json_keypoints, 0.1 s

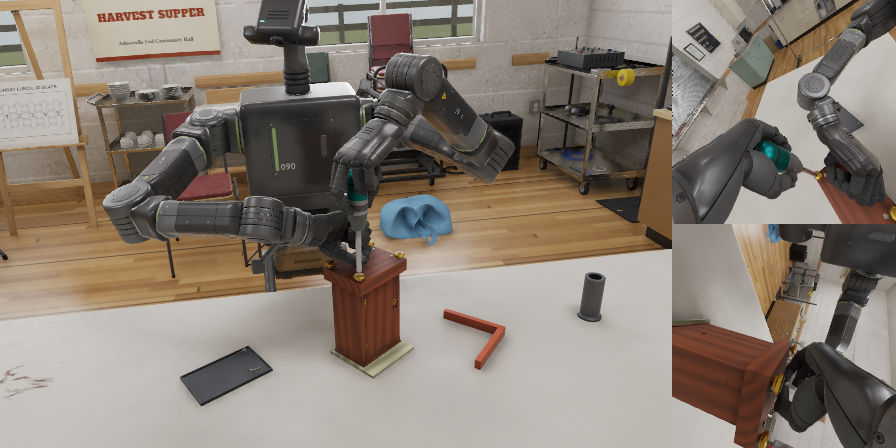R 475 86 202, 37 78 -50, -91 42 -1, 0, tips 17 37 106, 18 57 108, 6 44 74, -10 40 66, -21 39 59. L 531 56 339, 3 -4 -100, -50 86 -4, 27, tips 15 -27 124, 24 -69 125, 6 -70 125, -11 -42 56, -22 -42 51. Base. Camera 1331 -71 654, -91 10 -40, 13 99 -5
{"right": {"points": [430.7, -8.0, 261.8, 483.6, 81.9, 201.6, 465.5, 90.2, 201.5], "thumb": [17.5, 37.4, 106.3], "index": [18.5, 57.0, 107.5], "middle": [6.3, 43.6, 74.0], "ring": [-9.9, 40.3, 66.2], "little": [-21.0, 38.9, 59.5]}, "left": {"points": [527.6, 60.9, 458.5, 518.7, 77.0, 337.5, 542.5, 35.9, 339.7], "thumb": [15.4, -26.6, 124.2], "index": [23.6, -68.5, 125.3], "middle": [6.1, -69.7, 125.2], "ring": [-10.5, -42.5, 56.2], "little": [-21.8, -41.5, 51.0]}, "base": [0.0, 0.0, 0.000]}

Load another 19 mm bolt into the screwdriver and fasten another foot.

{"right": {"points": [430.6, -7.9, 262.0, 483.6, 81.9, 201.7, 465.4, 90.3, 201.5], "thumb": [17.5, 37.7, 106.0], "index": [18.5, 56.2, 107.3], "middle": [6.2, 43.6, 73.5], "ring": [-10.0, 40.4, 65.8], "little": [-21.2, 39.4, 59.0]}, "left": {"points": [527.2, 61.0, 460.8, 522.3, 70.4, 340.2, 538.3, 42.6, 341.7], "thumb": [15.9, -41.6, 120.2], "index": [22.5, -60.9, 123.5], "middle": [5.9, -62.8, 123.1], "ring": [-10.8, -42.7, 55.9], "little": [-21.3, -41.2, 51.7]}, "base": [0.0, -0.2, 0.000]}
